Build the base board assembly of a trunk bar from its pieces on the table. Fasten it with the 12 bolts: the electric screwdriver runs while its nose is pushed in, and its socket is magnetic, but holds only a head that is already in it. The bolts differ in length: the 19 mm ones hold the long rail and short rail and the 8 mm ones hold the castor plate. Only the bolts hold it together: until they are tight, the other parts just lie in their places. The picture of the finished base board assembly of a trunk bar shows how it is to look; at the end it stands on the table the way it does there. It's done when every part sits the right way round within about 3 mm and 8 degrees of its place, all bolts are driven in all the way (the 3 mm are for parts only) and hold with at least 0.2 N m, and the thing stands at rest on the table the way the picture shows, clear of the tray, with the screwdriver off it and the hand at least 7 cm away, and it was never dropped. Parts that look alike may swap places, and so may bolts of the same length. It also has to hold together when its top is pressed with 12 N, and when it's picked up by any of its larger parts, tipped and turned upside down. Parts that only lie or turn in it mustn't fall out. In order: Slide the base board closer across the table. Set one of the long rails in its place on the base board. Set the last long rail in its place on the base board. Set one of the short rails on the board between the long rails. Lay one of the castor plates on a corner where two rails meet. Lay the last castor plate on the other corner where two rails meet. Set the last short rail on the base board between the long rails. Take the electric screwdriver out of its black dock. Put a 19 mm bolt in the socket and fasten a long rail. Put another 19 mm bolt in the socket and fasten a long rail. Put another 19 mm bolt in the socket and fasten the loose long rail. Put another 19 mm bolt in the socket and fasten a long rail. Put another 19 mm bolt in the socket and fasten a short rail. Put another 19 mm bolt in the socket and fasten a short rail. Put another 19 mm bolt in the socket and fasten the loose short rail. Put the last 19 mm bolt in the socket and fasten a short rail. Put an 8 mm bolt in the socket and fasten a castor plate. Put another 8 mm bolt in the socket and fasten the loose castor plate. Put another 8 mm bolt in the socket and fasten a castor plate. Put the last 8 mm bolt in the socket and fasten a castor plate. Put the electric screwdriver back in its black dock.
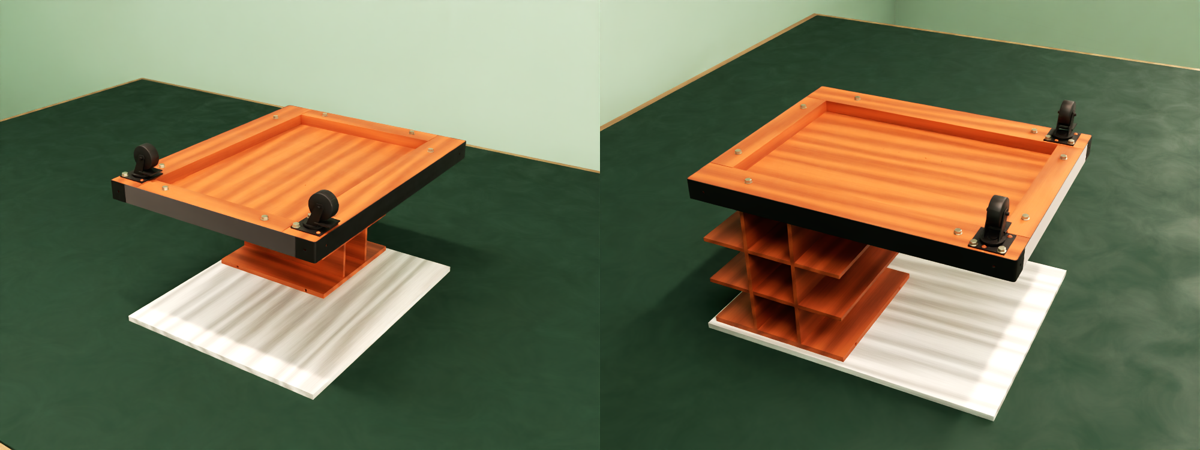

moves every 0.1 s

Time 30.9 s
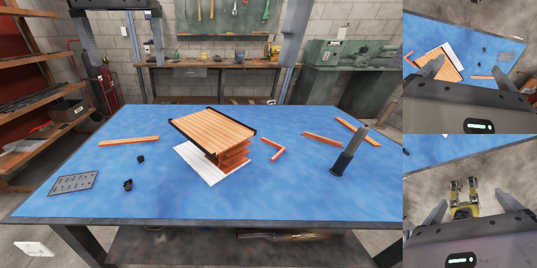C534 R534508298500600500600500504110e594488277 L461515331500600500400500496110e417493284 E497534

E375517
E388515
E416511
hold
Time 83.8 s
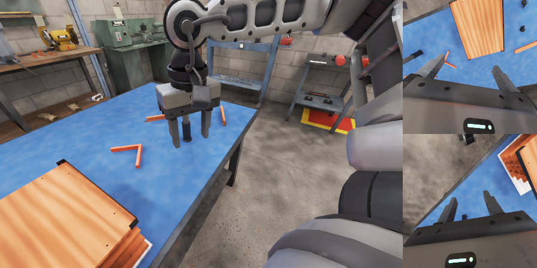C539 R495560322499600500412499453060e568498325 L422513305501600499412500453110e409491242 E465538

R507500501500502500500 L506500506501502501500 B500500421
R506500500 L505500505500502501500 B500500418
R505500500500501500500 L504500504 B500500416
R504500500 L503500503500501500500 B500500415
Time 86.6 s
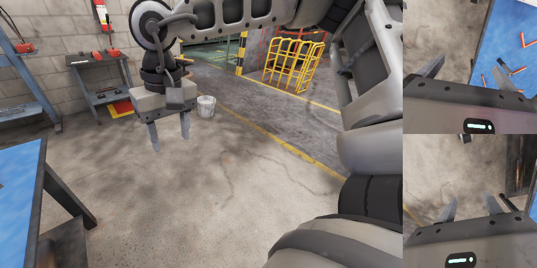C539 R485560320500600499417499444060e557496326 L413514295501600499417500444110e401491232 E465538

L501498497 B445500500
L500500498 B442500500
R500500500 B444500500
L500500500500499500500 B451500500
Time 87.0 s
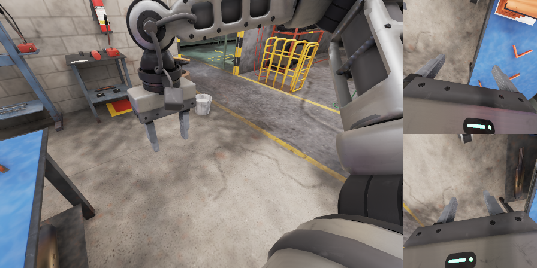C539 R484560320499600500418500443060e554495329 L413513295500600500417500444110e399491234 E465538

L499500501 B462500500
L499501501500500500500 B477500500
hold
R498501502 L497502502 B500500506
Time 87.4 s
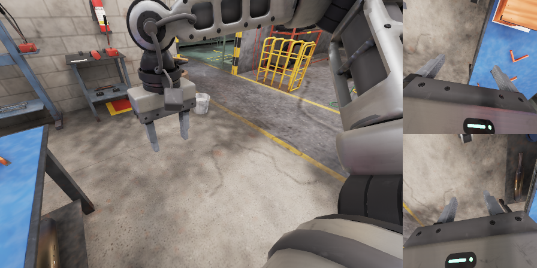C538 R484560320499600500418500443060e555495327 L413513295500600500418500443110e400491232 E465538

R494501500499498500500 L495501498500498500500 B502500515
R490500497500497500500 L493499490500497500500 B501500525
R487499495500496500500 L491499485500496500500 B500500534
R485500496500496500500 L490500485500496500500 B499500543
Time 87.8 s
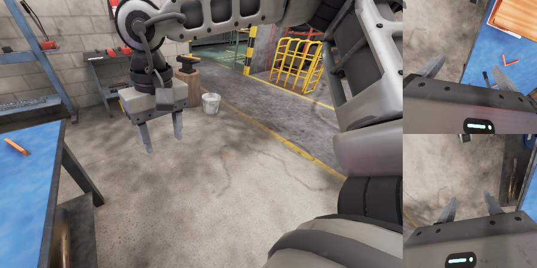C539 R480560319499600500420499440060e554495326 L410514291500600500420500440110e399491230 E465538

R485500496500496500500 L490500486500496500500e494499484 B499500551
R487500495500496500500 L490499486500496500500 B499500559
R488500495500496500500 L492500487500496500500 B500500566
R489500496500496500500 L493500488500497500500 B500500571
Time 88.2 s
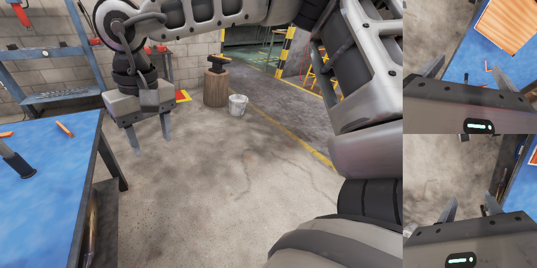C539 R474560317500600500424500435060e549495326 L406513285500600500424500435110e396492225 E465538

R490500497500497500500 L493500490500497500500e497499488 B500500575
R492500497500498500500 L495500491 B500500579
R494500497500498500500 L496499492500498500500 B500500581
R495500498 L497500494 B500500582
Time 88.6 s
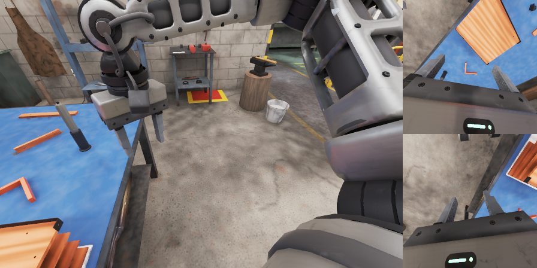C539 R471560316500600499426500432060e545494326 L404513281500600500426500433110e395492222 E465538

R497500499500499501500 L498500496500499500500 B500500583
R498500499 B500500582
R500500500 B500500579
R502500501500501500500 L502500503 B500500576
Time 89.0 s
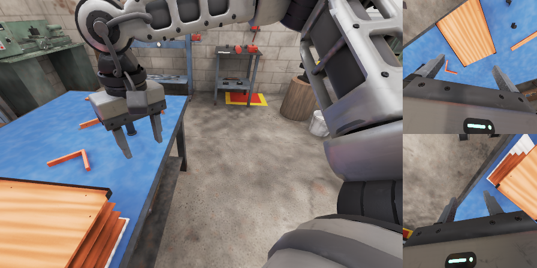C539 R470560316499600499427499432060e544495326 L404513281500600500426500432110e394492220 E465538

R505500502 L503500505499501500500 B500500572
R506500502500502500500 L504500506500502500500 B500500566
R507500503500502500500 L505500508500502500500 B500500559
R509500503500503500500e509497498 L506500510500503500500 B500500552
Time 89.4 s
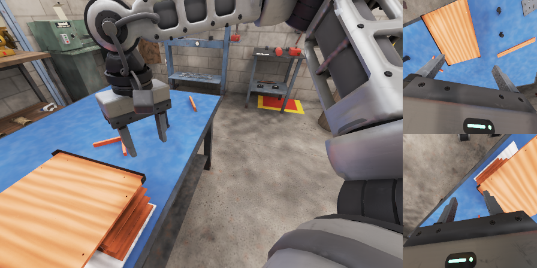C539 R473560317500600499425499434060e546495327 L405513284500600500425500434110e395491222 E465538

R511500504500503500500 L507500511500503500500 B500500544
R512500504500503500500 L507500512500503500500 B500500536
R512500504500504500500 L509500513500504500500 B500500527
R514500504500504500500 L510500514500504500500 B500500517
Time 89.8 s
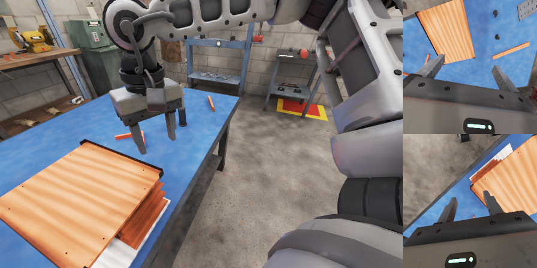C539 R478560318499600499421499438060e549494327 L409513289500600500421500438110e397491225 E465538

R515500504500504500500 L510500515500504500500 B500500507
R515500504500504500500 L510500515500504500500
R512500504500504500500 L509500512500504500500
R507500502 L505500507
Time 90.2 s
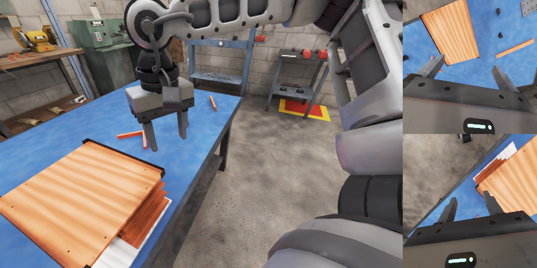C539 R484560320499600499418499443060e555495327 L413513294500600500418500443110e400490230 E465538

L502500503
hold
R501500500 Le499503502
hold
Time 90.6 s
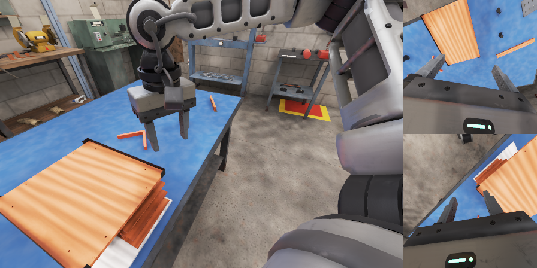C539 R484560320499600500418499443060e556495327 L413513295501600500418500443110e401491231 E465538

hold
L500500500
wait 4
E508501
E530503
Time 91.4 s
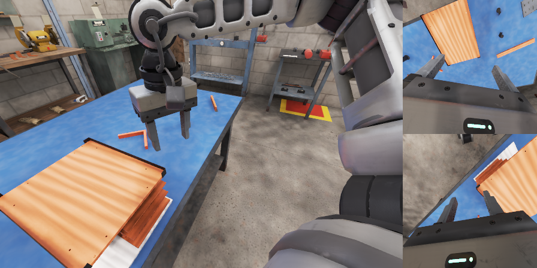C539 R486560320499600500417499444060e557495326 L414513296501600500417500444110e401491233 E466538

E561506
E595509
E623512
E643514
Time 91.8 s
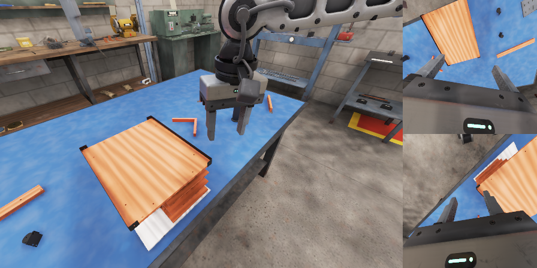C541 R522559319499600500402499481060e590494296 L447512325500600500402500481110e410490272 E489540

E652515
E649515
E634513
E609511
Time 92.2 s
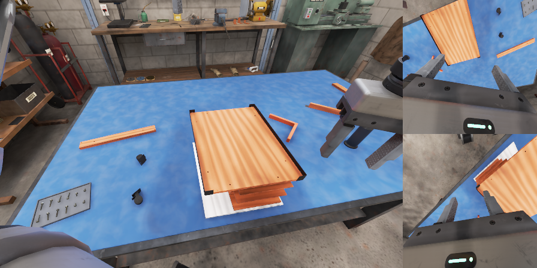C544 R569558291499600500409499541060e612493233 L512511339500600500409500542110e451489318 E524544

E575507
hold
hold
hold
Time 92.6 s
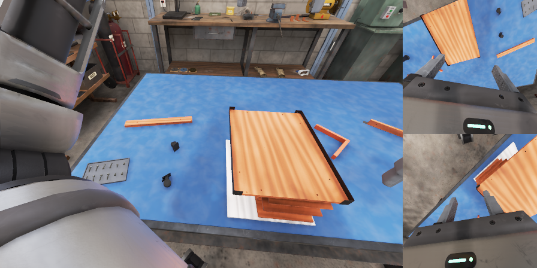C546 R579557277499600500419499558060e610493212 L532511336500600500419500558110e469489326 E535545

hold
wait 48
L499501501500499500500
L496507502500494500500e492499501
L491516505500488500493e483497501
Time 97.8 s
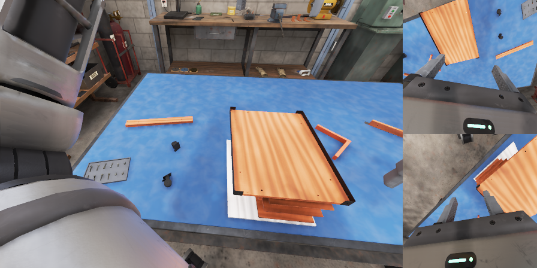C546 R580557276499600500419499559060e610493211 L532512336500600500417500556110e468489326 E536545

L486528510500480500500e475498501
L482537514500474500490
L480541515500472500500
L478541514500471500496e471513508
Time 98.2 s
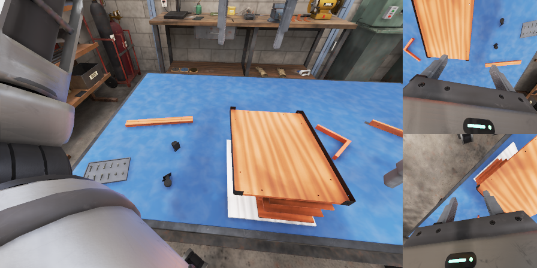C546 R580557276499600500419499559060e610493211 L524529342500600500402500519094e457491329 E536545

L476540514500470500500
L476539513500470499495
L477541513500470499500
L478541514500470500495
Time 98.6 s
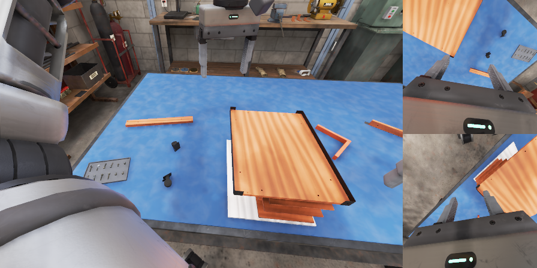C546 R580557276499600500419499559060e610493211 L514546347501600500403501475084e445497331 E536545

L478540515500471500500e480514502
L478539515500471500495
L478540515500470500500
L478542515499470500495
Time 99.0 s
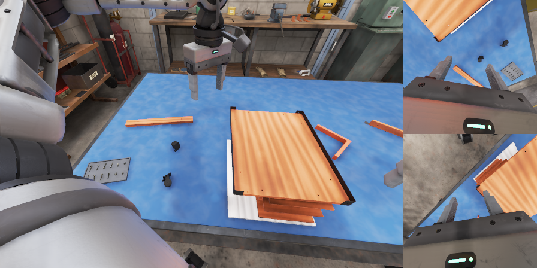C546 R580557276499600500419499559060e610493211 L506561353500600500420500440079e436504332 E536545

L480542515500470500500
L481541515500470500495
L480540515500471500500e487522502
L478539516500471500496
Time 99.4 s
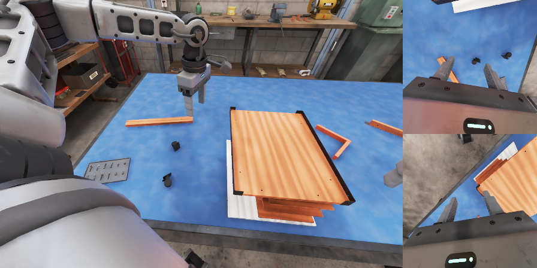C546 R580557276499600501419499559060e610493211 L496581360500600499458500409065e431513333 E536545

L477541516500470500500
L478542515500471500496e489522500
L480537514500474500500
L483530512501478500500
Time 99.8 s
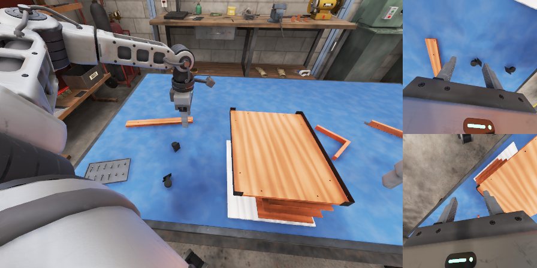C546 R580558276499600500419499559060e610493211 L487598367500600499498499400061e427522333 E536545

L488521509501485500500
L493513505500491500500
L497506502500495500500
L499502500500498500503
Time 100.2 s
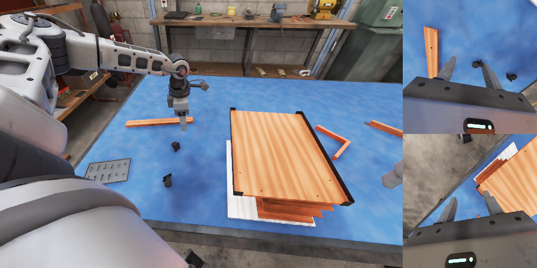C546 R580558276499600500419499559060e610493211 L484603369500600500510500401061e426524333 E536545

hold
L500499500500501500497
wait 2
L500500500
hold
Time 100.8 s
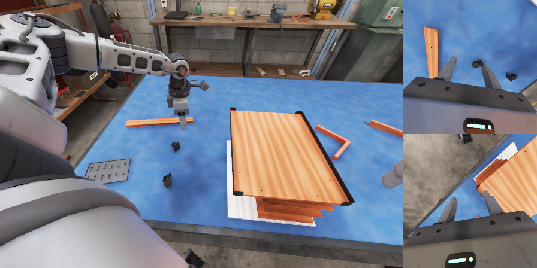C546 R580558276499600500419499559060e610493211 L484603369500600500510500400060e426524333 E536545

hold
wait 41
L498501502500500500503
L494505508
L489509515500500500493
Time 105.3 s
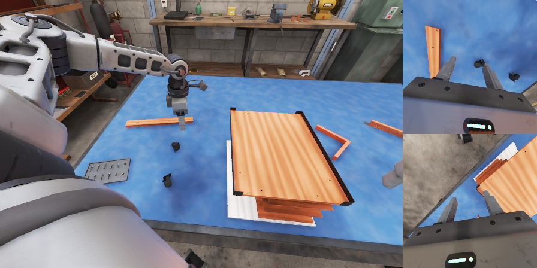C546 R580558276499600500419499559060e610493211 L483604370500600500510500400063e426525334 E536545

L484511520
L481512523500500499493
L479513525
L478514525501500500500
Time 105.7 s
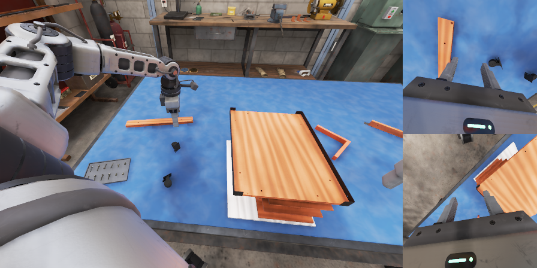C546 R580558276499600500419499559060e610493211 L474610381501600499510499400054e426527334 E536545

L479513525
L479512524500501500495
L478512525500501500500
L479513524
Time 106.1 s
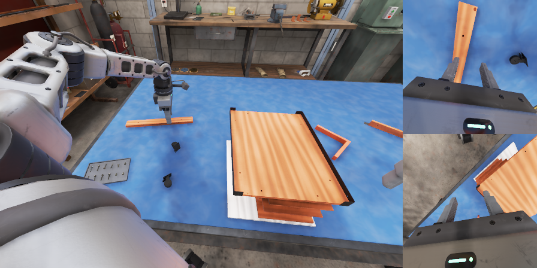C546 R580558276499600500419499559060e610493211 L466614390501600499509499400049e429531335 E536545

L485514518
L492514511
L496514506
L499514503
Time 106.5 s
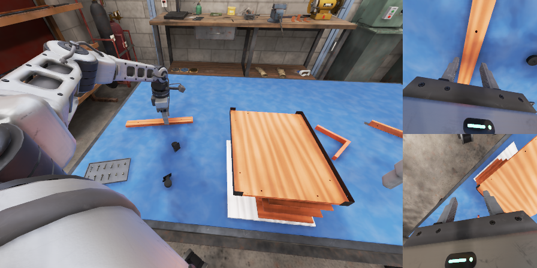C546 R580558276499600500419499559060e610493211 L462620396501600500509500400049e433535337 E536545

L500514501
L501512501
L500507501
hold
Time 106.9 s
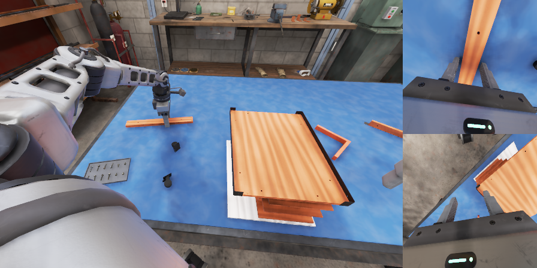C546 R580558276499600500419499559060e610493211 L462625396501600500509500400049e435538337 E536545

L500500500
hold
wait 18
L500500500500500500460
L500500500500500500460
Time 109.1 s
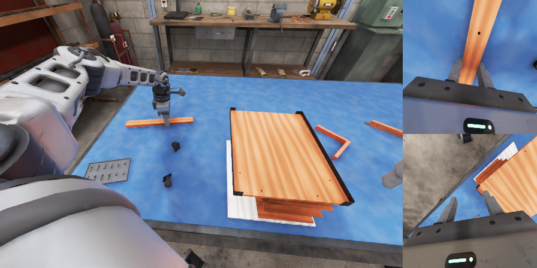C546 R580558276499600500419499559060e610493211 L462625396501600500509500400034e435538337 E536545

L500500499500500500490
L500500500500500500490
L500500500500500500490
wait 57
E498500
E481500
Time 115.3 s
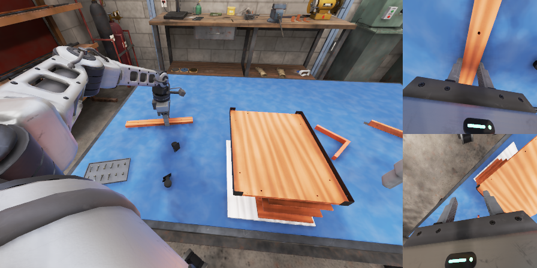C546 R580558277499600500419499558060e610493212 L461625396501600500509500400034e435538337 E536545

E452500
E419500
E396500
E390500
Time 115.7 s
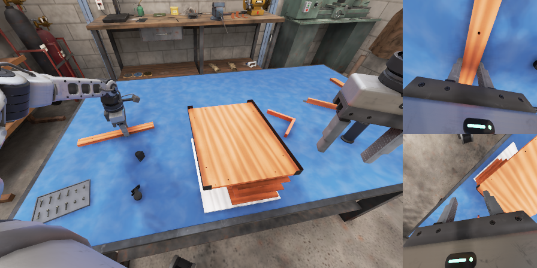C546 R565558296499600500406499534060e611493241 L419625379501600500536500407034e409538315 E520545

E404500
E435500
hold
hold
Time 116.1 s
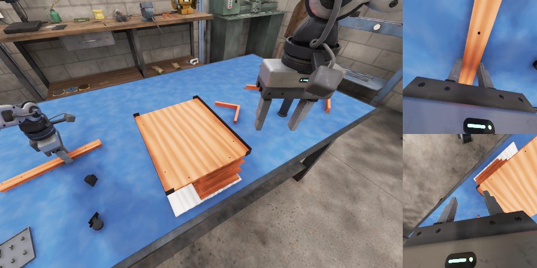C546 R539558314499600500400499501060e601493278 L374625343501600501565500424034e386538280 E500545

hold
hold
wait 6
R499500499500500502500 L500496500
R498499499500500506500 L500488500
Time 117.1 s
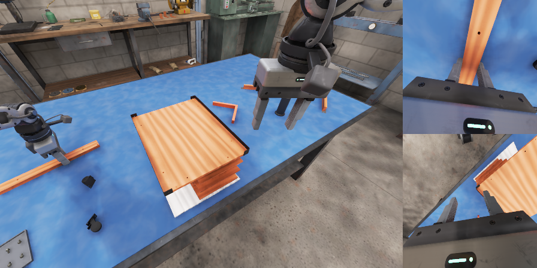C546 R538558314498600500400498500060e602493279 L373625342501600501565500424034e386538279 E500545

R497498498500500510500 L503477500500499499500
R496496497500500512500 L509467500500498497500
R495495497500500514500 L519463500500496493500
R494496497500500515500 L530464499499494489500
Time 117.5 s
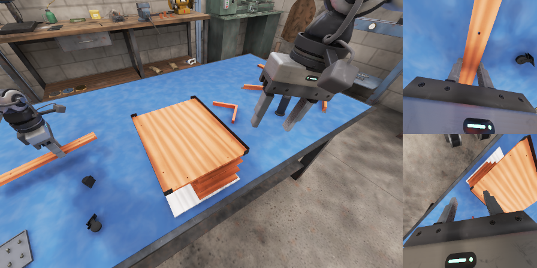C546 R537557313484599500401484500060e608498275 L376615342504600501567498426034e382532275 E500545

R494496498500500515500 L540468498499493486500
R495495498500500515500 L546471497498492485500e496490492
R496495499500500515500 L549475497498492484500
R496495499500500515500 L550477498497492483500
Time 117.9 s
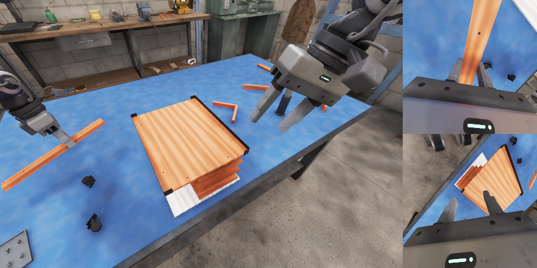C546 R534554312460592501408460500060e615505270 L396600341526596501573480435034e380528271 E500545

R496496499500500515500 L549477499497492483500
R495495498500500515500 L549476499496492484500
R496494498500500515500 L548475498496492484500
R496494499500500515500 L547474496496493483500e499496498
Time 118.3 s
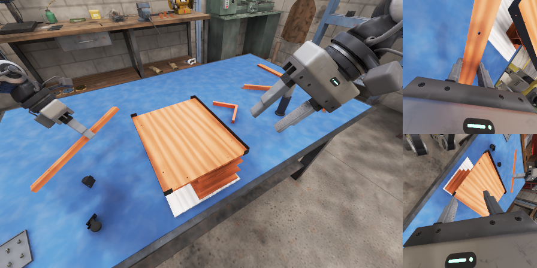C546 R533553312443582501418443500060e621512265 L414591341546589500574462444034e380528270 E500545

R495494499500500515500 L546474495495493483500
R495495498500500515500 L546475495495493484500
R496495498499500515500 L546475495494494484500
R496494498499500515500 L546474494494494483500
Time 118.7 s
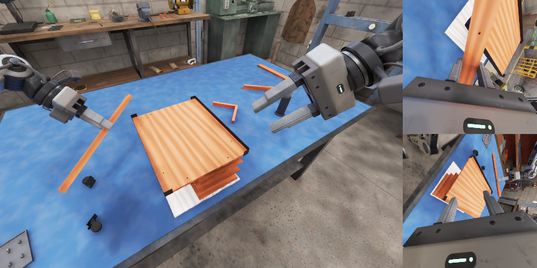C546 R531550311425566501434425500060e624518261 L436579338568574500566439456034e380528270 E500545

R496493498500501515500 L546475495494494483500
R496493497500500515500 L545475497493494484500
R497493497500500515500 L545474498493495484500e505499508
R497494498500500515500e504512491 L544474498493496484500
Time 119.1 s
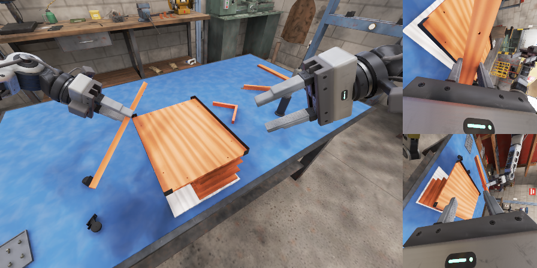C546 R529548310414550501450413500060e627524257 L453570337582558500555423467034e381528272 E500545

R497494498500500515500 L544473497493496484500
R497493498500500515500 L544473496492496483500
R497493498500500515500 L545474496492497483500
R497493498500500515500 L547473497492497484500
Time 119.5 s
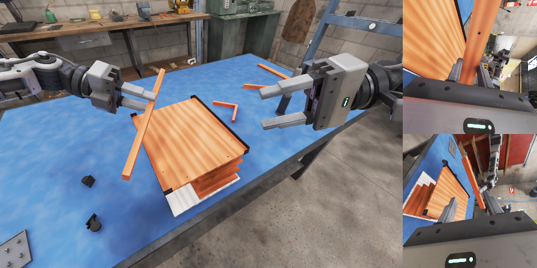C546 R528544309405530501470405500060e628527254 L472558335593537499536409480034e383528276 E500545

R496493498500500515500 L547473497492498484500
R494493498500500515500 L546474497491498484500
R492494498500500513500 L541476497492498485500
R491496498500500510500 L534478498493499487500
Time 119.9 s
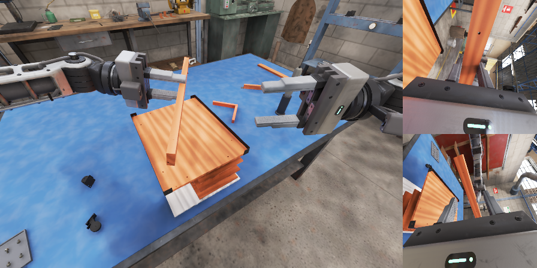C546 R525541309400507501493400500060e628530254 L494545334599512499512401494034e389532283 E500545

R490497499500500506500 L525483499495500490500
R491498499500500504500 L517489500497500493500e508504509
R493499499e498499505 L510494500498500495500
R495500499 L504497499499500498500
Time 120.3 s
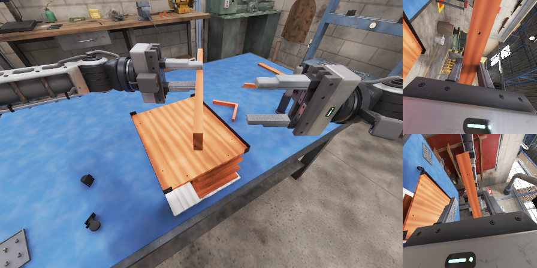C546 R522539308400500502500400500060e627531256 L502539333600500499500400500034e393533287 E500545

R496499499
hold
R500500501
hold
